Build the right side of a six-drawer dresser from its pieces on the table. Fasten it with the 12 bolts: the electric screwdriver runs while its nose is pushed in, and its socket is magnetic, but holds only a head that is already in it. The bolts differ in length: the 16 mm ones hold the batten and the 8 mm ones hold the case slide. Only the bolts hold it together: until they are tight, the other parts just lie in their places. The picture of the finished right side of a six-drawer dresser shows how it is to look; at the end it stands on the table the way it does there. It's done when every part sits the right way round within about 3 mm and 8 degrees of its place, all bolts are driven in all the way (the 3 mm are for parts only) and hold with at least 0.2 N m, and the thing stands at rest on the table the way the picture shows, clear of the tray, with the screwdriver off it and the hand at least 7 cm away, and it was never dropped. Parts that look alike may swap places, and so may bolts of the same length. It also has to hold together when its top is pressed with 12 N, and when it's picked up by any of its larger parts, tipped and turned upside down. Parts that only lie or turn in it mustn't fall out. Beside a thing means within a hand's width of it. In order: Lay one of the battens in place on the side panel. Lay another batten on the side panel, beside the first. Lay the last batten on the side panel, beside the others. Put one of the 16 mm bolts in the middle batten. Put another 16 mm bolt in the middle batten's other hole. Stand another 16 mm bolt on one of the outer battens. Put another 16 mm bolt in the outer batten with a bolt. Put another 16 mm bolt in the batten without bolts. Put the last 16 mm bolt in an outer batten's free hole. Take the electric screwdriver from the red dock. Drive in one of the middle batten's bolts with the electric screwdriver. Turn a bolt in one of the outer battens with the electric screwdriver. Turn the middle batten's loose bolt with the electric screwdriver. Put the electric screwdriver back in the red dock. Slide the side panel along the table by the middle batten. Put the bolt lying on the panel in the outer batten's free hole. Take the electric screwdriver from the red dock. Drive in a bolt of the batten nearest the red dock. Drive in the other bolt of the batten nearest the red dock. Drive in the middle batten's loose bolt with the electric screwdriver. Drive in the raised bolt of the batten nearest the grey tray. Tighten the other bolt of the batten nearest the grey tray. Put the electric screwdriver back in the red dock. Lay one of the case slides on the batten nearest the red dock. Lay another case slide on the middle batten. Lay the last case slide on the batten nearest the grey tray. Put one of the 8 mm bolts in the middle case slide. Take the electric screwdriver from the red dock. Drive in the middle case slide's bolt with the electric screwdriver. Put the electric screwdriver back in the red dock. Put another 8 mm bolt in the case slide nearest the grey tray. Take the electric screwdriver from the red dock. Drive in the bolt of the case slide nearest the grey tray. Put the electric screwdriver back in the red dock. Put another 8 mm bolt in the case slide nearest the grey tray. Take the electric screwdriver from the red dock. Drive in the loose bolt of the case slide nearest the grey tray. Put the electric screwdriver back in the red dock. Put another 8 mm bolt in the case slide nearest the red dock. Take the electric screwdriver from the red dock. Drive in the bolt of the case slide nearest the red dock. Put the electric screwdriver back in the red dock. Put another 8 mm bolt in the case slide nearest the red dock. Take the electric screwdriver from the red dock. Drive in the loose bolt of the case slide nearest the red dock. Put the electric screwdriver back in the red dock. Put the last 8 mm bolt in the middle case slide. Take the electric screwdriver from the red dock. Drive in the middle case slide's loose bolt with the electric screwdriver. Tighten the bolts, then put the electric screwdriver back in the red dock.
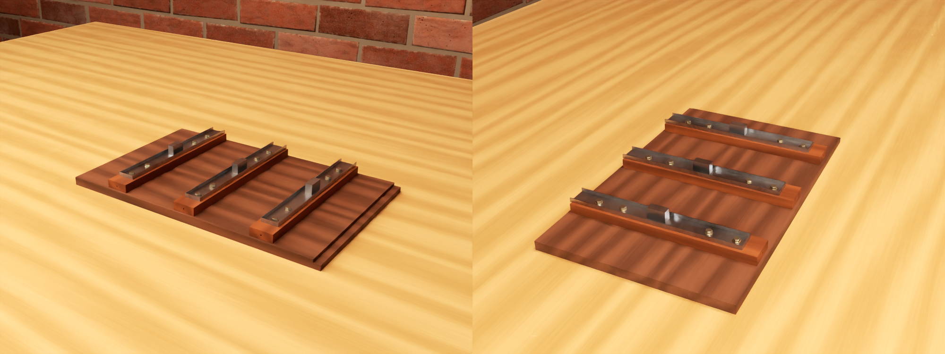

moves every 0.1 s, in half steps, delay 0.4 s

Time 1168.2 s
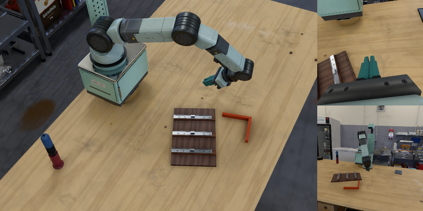C550 R533842567436566539548496587004e511748549

R495504397518566510500
R494504395519566509500
R493506398520566506500
R490506397520568504500
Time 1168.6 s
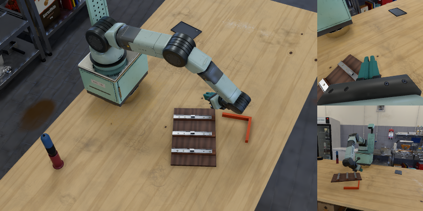C550 R533842546454555569582497557004e503756528

R489508395520570500500
R489512395521570497500
R487516394520570495500
R489516404517564494500
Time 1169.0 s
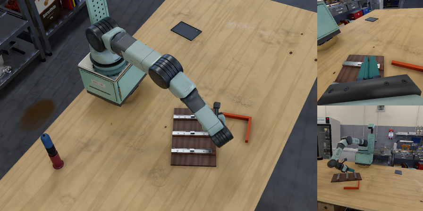C550 R532843525489543590599499513004e489765510

R489518413516558493500
R493526437512542492500
R494532454506530495500
R499532478503516497500
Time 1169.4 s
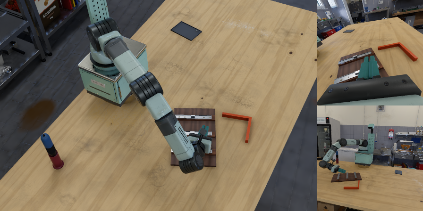C550 R529846503535529589593500464004e471772497

R498528492
R500518500
hold
hold
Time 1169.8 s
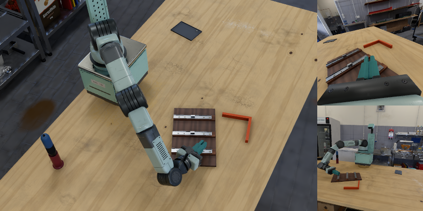C550 R527850489563519575577500436004e458780491

hold
hold
hold
hold
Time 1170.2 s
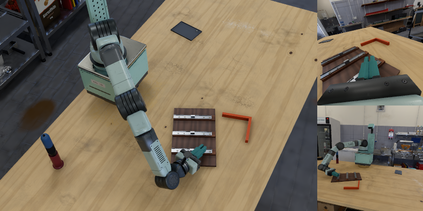C550 R526854488565518573575500433004e458784492

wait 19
R501504502
R503508501
R502508499
R502506499
R500504500
R500504500
R499504498
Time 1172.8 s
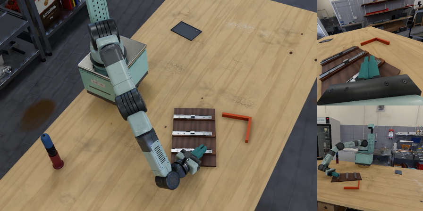C550 R527855488565519573575500434004e458784492

R500504500
R500504500
R500504500
R500504500
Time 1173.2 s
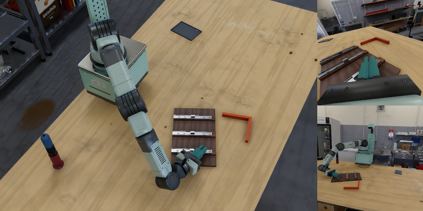C550 R527856488565519573575500434004e458786492

hold
hold
hold
hold
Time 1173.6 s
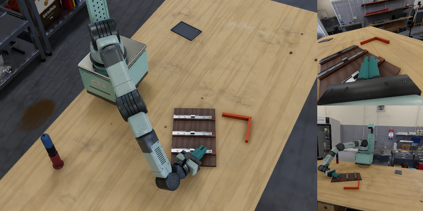C550 R527857488565518574575500434004e458787492

hold
R497504499
hold
R495504498
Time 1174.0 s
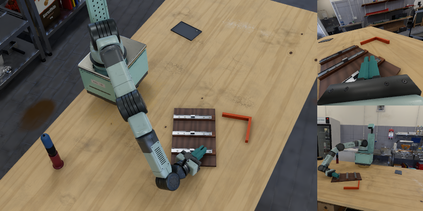C550 R527857488565518574575500434004e458787492

R495504498499500503500
hold
hold
hold
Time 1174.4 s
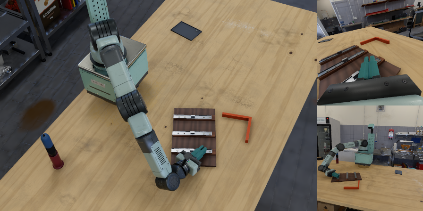C550 R527857488565518573575500434004e458787492

hold
R497504499
R500504500
R503502501
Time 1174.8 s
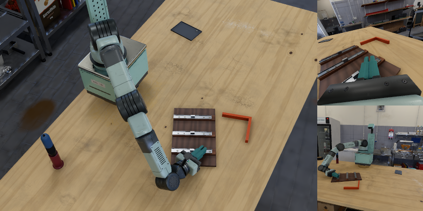C550 R527857488566518573575500433004e458787492

hold
hold
hold
hold
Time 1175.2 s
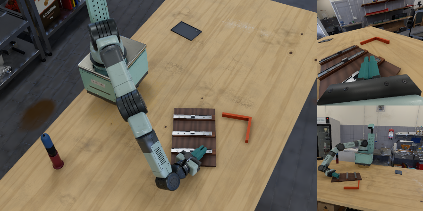C550 R527857488565518574575500434004e458787492

hold
hold
R500502500
hold
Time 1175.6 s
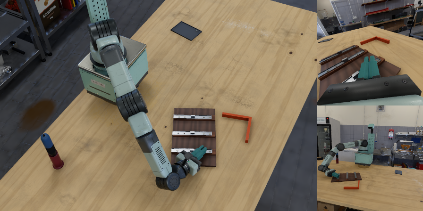C550 R527857488565519574575500434004e458787492

hold
hold
hold
hold
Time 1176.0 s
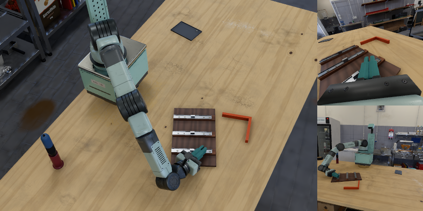C550 R527857488565519574575500434004e458787492

hold
hold
hold
hold
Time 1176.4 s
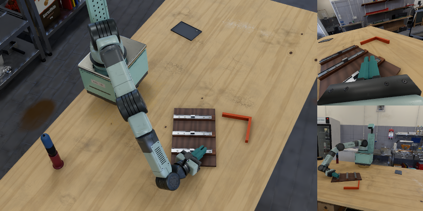C550 R527857488565519574575500434004e458787492

hold
hold
hold
hold
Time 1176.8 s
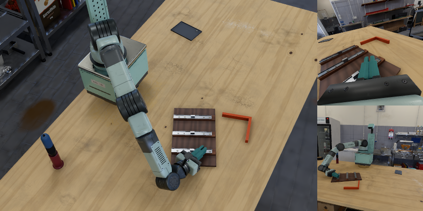C550 R527857488565519574575500434004e458787492

hold
hold
hold
R500500500
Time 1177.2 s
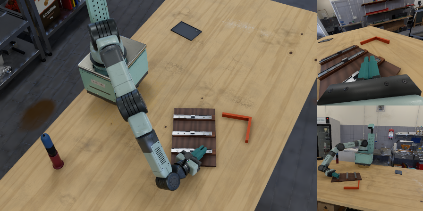C550 R527857488565519574575500434004e458787492

hold
hold
hold
hold
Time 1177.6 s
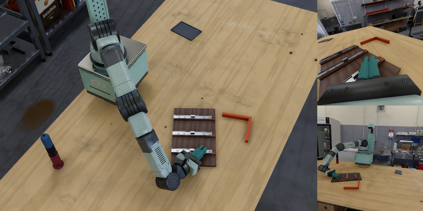C550 R527857488565519574575500434004e458787492

hold
hold
hold
hold
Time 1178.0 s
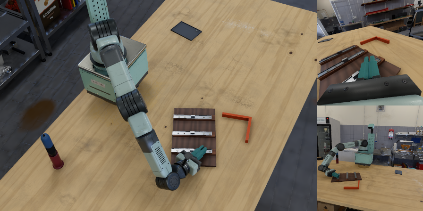C550 R527857488565519573575500434004e458786492

hold
hold
hold
hold
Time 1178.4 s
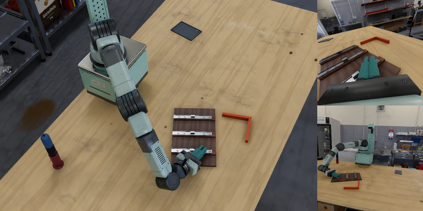C550 R527857488565519573575500434004e458786492

hold
hold
hold
hold
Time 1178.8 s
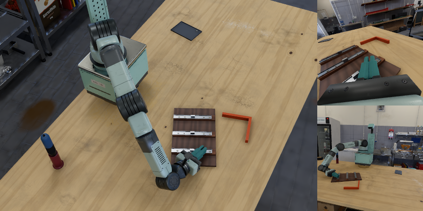C550 R527857488565519573575500434004e458786492

hold
hold
hold
hold
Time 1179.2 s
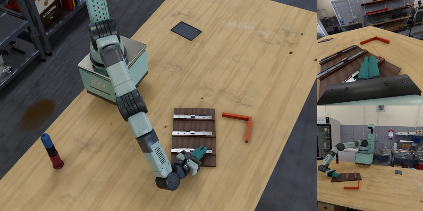C550 R527857488565519573575500434004e458786492

hold
hold
hold
hold
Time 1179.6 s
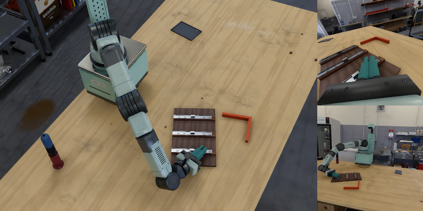C550 R527857488565519573575500434004e458786492

hold
hold
hold
hold
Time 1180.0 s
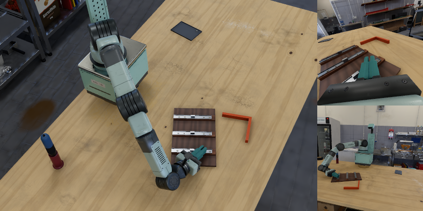C550 R527857488565519573575500434004e458786492

hold
hold
hold
hold
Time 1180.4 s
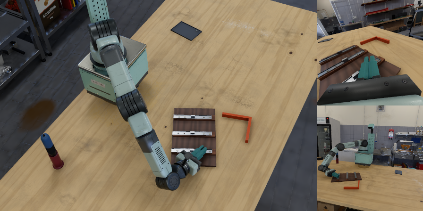C550 R527857488565519573575500434004e458786492

hold
hold
hold
hold
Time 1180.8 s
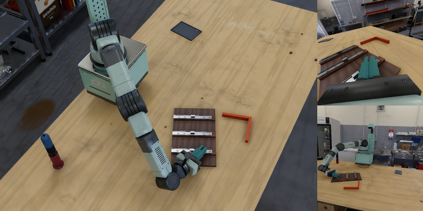C550 R527857488565519573575500434004e458786492

hold
hold
hold
R500500500500500500514
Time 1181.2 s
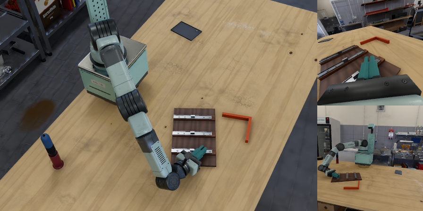C550 R527857488565519573575500434004e458786492

R500500500500500500509
hold
hold
hold
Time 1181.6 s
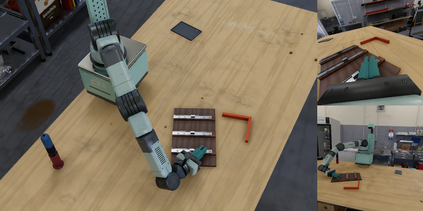C550 R527857488565519573575500434004e458786492

R498486501
R496466500500500500540
R481452498496498502540
R462450498492494506540
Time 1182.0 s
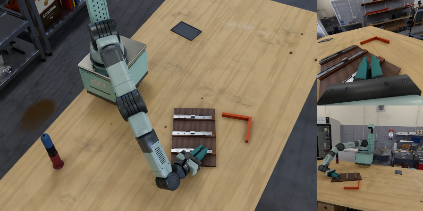C550 R527857488565519573575500434013e458786492

R437448496487488510536
R418444494484486514500
R404442493481484515500
R403444494478482514500
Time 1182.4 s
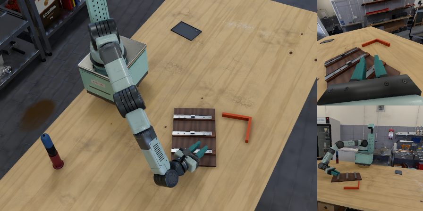C550 R524850488564521574575500434033e457779491

R397444492478482514500
R397448492478482514500
R396450493478480514500
R393452492477480513500
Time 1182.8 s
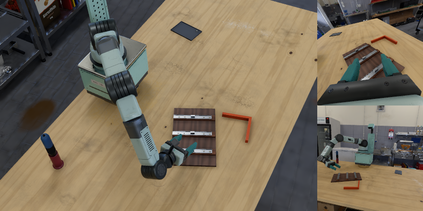C550 R507839487555535576581500442062e452759490

R393454492476482511500
R391456493475480512500
R389458493475480512500
R390462491475480512500e466434537
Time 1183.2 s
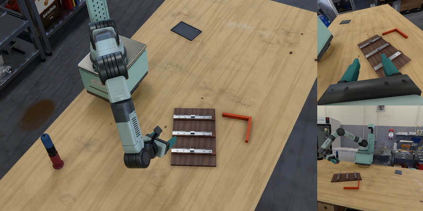C550 R486828486541552575588500452062e447738494

R388464490474480510500
R386464491474480510500
R387466492473482508500
R386470491471482509500
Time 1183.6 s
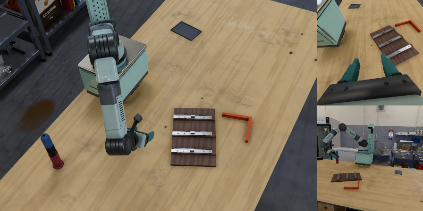C550 R464819484527568568593499464062e441723500

R386472491470480507500
R384472491472480506500
R385476493471480504500
R385478493471480504500
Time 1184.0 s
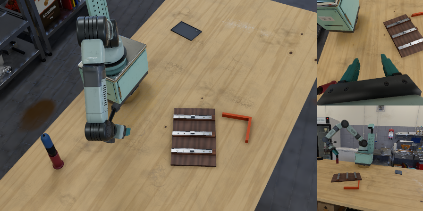C550 R441812483515581557597499476062e434710509

R389480493470482503500
R387482492470482503500
R387486492472482502500
R389490493471480500500
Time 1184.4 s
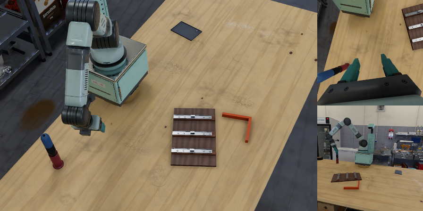C550 R417807482505592540600499490062e427700518

R392496494473482499500
R402500492475484498500
R418504494479486498500
R429508495482488499500
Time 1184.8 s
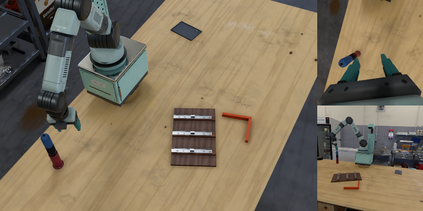C550 R394803480500598521600500503062e419695527

R456514496488494499500
R475516498493498499500
R493512499
R497506499
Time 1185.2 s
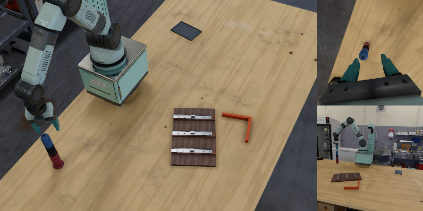C550 R375803480499600504599500515062e409693531

hold
R500500500
hold
hold
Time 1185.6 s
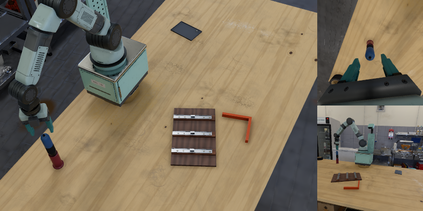C550 R370806479500600500599500517062e405694531

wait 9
R500514500
R499536498500498500486
R499556498
R499566498
R500566500
R500562500
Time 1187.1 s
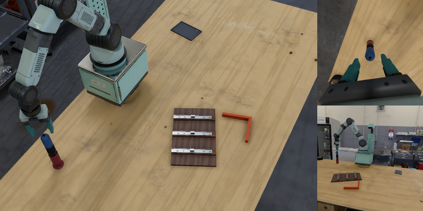C550 R370808479500600500599500517062e405695531

R500550500
R500538500
R500520500
R500508500
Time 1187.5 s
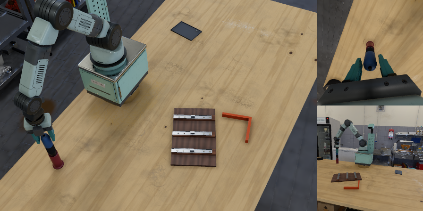C550 R370821479500600500598500517048e401700524

hold
R500500500498500501460
R500500500498500501460
R500498500500500500460
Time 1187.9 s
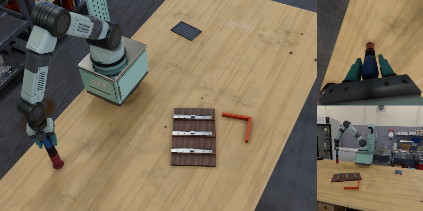C550 R370828479500600500598500517048e399704520

R500498500500500500462
hold
hold
hold
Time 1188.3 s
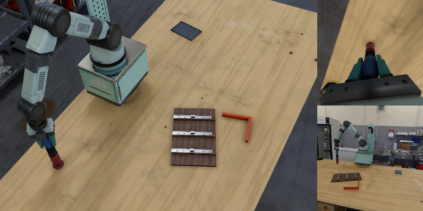C550 R370828479500600499598500517035e399704520

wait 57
R500488500
R500472500
R499450498
R499436498
R499422498
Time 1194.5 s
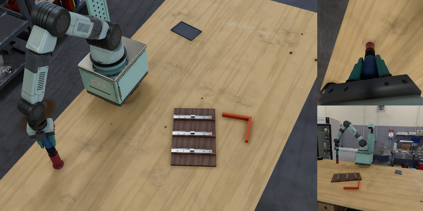C550 R370828479500600499598500517035e399704520

R500412500
R505406498
R514408498
R544434495
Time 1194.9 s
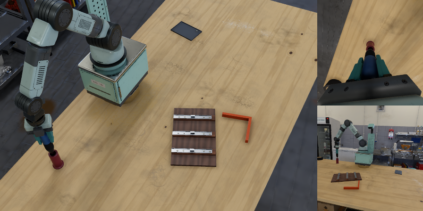C550 R370819479500600499598501517035e401700524

R579462490
R608486486502500499500
R614498485
R613504488
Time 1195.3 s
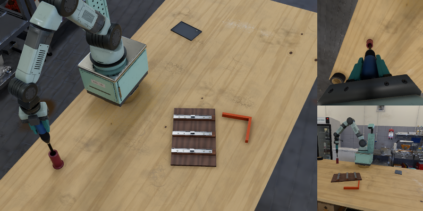C550 R371801479499600499598501517035e407693533

R615504491
R614504494
R617506495e532498503
R615508496
